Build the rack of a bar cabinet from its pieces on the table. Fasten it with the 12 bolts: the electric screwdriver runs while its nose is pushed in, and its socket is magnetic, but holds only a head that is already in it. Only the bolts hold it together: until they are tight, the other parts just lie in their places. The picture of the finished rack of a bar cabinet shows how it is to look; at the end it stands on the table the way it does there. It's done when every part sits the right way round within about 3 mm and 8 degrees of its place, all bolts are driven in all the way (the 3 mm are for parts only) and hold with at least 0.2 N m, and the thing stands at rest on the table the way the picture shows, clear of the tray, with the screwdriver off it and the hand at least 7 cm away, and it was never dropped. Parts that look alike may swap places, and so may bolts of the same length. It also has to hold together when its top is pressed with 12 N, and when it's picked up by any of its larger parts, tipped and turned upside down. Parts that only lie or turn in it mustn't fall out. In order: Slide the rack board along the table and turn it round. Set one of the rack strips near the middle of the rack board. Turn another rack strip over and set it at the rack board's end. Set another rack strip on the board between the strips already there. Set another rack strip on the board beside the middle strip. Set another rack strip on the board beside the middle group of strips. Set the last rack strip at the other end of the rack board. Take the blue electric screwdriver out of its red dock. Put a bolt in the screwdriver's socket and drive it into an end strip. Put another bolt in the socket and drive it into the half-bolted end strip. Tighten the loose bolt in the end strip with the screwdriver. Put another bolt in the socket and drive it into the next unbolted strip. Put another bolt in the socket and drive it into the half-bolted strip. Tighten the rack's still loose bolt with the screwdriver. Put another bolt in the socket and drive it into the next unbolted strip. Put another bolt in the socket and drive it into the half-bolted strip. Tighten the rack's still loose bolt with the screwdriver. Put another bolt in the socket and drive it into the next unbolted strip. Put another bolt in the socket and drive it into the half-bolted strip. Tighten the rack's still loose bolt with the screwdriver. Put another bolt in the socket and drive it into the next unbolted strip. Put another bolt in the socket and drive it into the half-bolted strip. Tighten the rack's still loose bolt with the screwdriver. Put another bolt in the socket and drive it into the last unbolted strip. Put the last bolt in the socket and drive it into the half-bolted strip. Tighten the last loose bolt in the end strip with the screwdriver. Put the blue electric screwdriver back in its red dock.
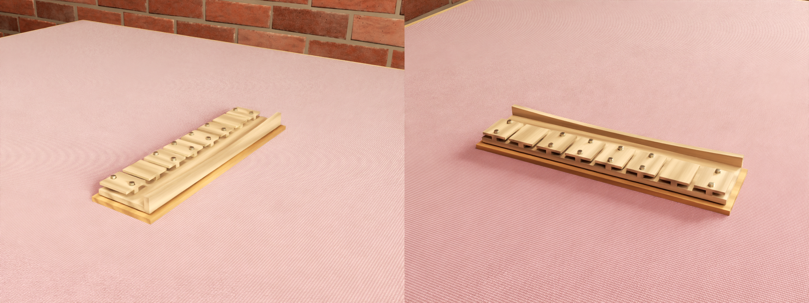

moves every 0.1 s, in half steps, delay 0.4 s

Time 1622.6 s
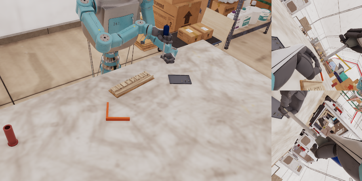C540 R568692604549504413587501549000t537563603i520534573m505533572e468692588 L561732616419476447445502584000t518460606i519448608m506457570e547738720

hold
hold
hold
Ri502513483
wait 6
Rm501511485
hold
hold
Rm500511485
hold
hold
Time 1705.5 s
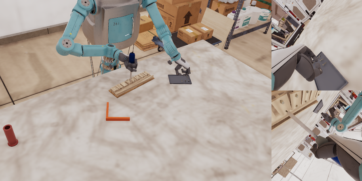C540 R514723568527504404596501527000t537563603i519534573m505533572e412698583 L595753599500600500400500504000t518464606i518442608m506456574e566715673

hold
hold
hold
hold
hold
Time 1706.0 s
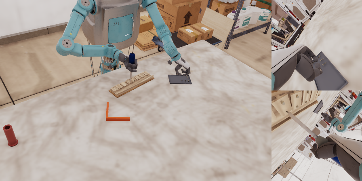C540 R514723568527505404596501527000t537563603i519534573m505533572e412698583 L595753599500600500400500504000t518464606i518442608m506456574e566715673

hold
hold
hold
hold
R499506502
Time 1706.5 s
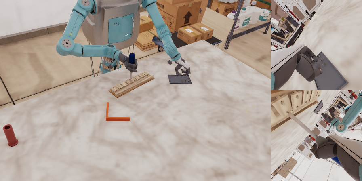C540 R514723568527505404596501527000t537563603i519534573m505533572e412698583 L595753599500600500400500504000t518464606i518442608m506456574e566715673

R499504502
R499502502
R500502500
R500502500
hold
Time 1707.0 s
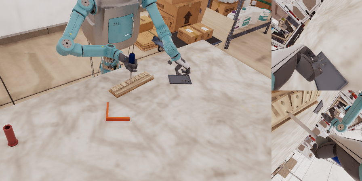C540 R514723568527505404596501527000t537563603i519534573m505533572e412698583 L595753599500600500400500504000t518464606i518442608m506456574e566715673

hold
hold
hold
hold
hold
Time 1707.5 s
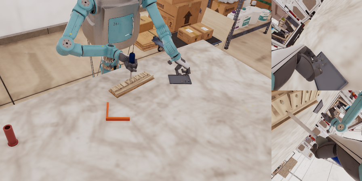C540 R514723568527505404596501527000t537563603i519534573m505533572e412698583 L595753599500600500400500504000t518464606i518442608m506456574e566715673

hold
hold
hold
R499500502
R499498502i503512482
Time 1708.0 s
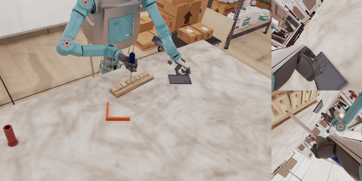C540 R514723568527505404596501527000t537563603i519534573m505533572e412698583 L595753599500600500400500504000t518464606i518442608m506456574e566715673

R500498500
R502496501
R502496501
hold
R500496500
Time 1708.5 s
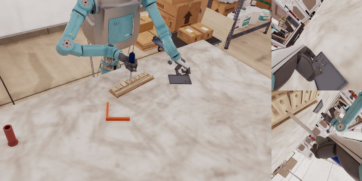C540 R513722568527505404596501527000t537563603i519534573m505533572e412698583 L595753599500600500400500504000t518464606i518442608m506456574e566715673

hold
hold
hold
hold
hold
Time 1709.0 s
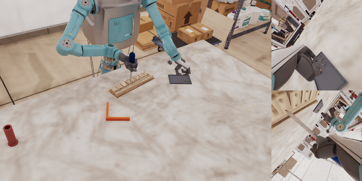C540 R514722568527504404596501527000t537563603i520534573m505533572e412698583 L595753599500600500400500504000t518464606i518442608m506456574e566715673

hold
hold
hold
Ri502512483
hold
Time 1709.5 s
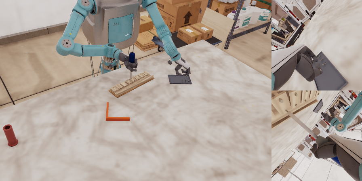C540 R514722568527504404596501527000t537563603i520534573m506533572e412698583 L595753599500600500400500504000t518464606i518442608m506456574e566715673

hold
hold
hold
hold
hold
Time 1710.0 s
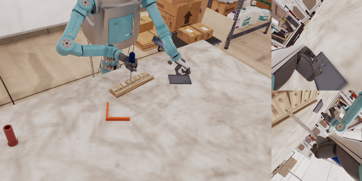C540 R514722568527504404596501527000t537563603i519534573m506533572e412698583 L595753599500600500400500504000t518464606i518442608m506456574e566715673

hold
hold
Rm500511486
hold
hold
hold
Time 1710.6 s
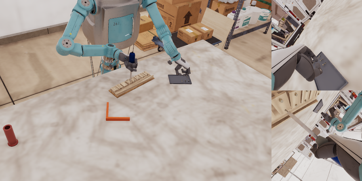C540 R514722568527504404596501527000t537563603i519534573m506533572e412698583 L595753599500600500400500504000t518464606i518442608m506456574e566715673

hold
hold
hold
hold
hold
hold
Rm500511485
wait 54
Rm501511484
hold
hold
hold
hold
Rm500511485
Ri503513484
hold
hold
hold
hold
R500500500
R499502502
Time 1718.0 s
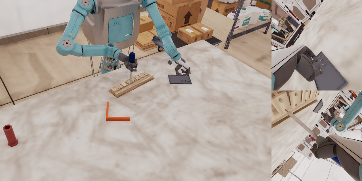C540 R514722568527504404596501527000t537563603i520534573m506533572e412698583 L595753599500600500400500504000t518464606i518442608m506456574e566715673

hold
R500502500i502512483m499511485
hold
R502502501
R500504500
R499506502m500511485
hold
R499506502
